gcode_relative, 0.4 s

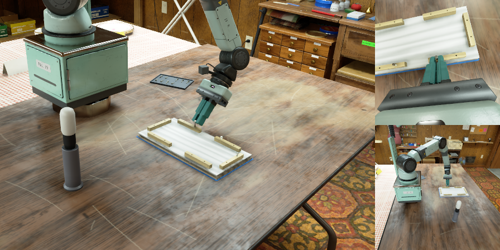R 400 137 44, -4 -65 -76, -100 4 2, 6. Camera 1155 -823 655, -57 68 -46, 75 66 5

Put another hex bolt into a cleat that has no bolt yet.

G91 G1 X-0.1 Y0.0 Z-1.8 A0.0 B0.0 C0.0 S0.0
